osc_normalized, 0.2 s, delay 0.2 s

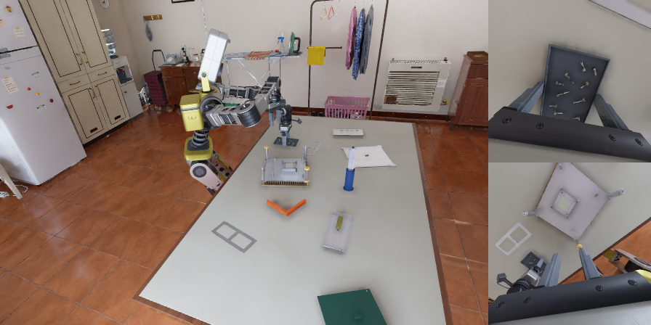R 370 -230 270, 0 0 -100, -87 -50 0, 36. L 492 21 18, -1 1 -100, -49 -87 0, 96. Base. Camera 83 -1587 873, 6 85 -52, 99 -13 -9

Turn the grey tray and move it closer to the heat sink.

[0.000, 0.000, 0.000, 0.000, 0.000, 0.000, 0.35, 0.001, 0.002, -0.006, 0.000, 0.000, 0.000, -0.46, 0.000, 0.000, 0.000]
